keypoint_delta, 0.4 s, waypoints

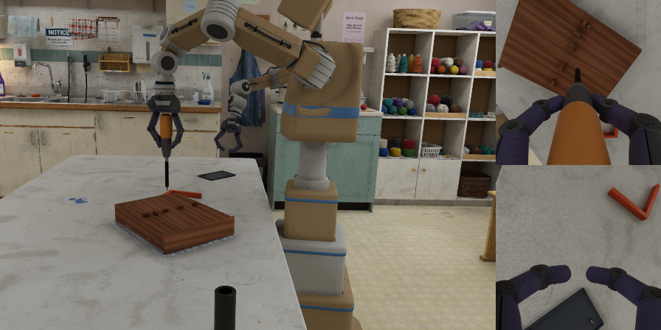R -81 368 1818, -16 84 -52, -94 -29 -19, 14, tips 0 -16 130, 0 15 131. L -238 240 1291, 1 100 2, -96 0 28, 23, tips 0 19 146, 0 -20 145. Base. Camera 506, 1 23 97, 100 -3 0

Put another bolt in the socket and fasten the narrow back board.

R481486559541526588539538561t500500500i500500500 L477522451510499486484499512t500472487i500541476 B500500500
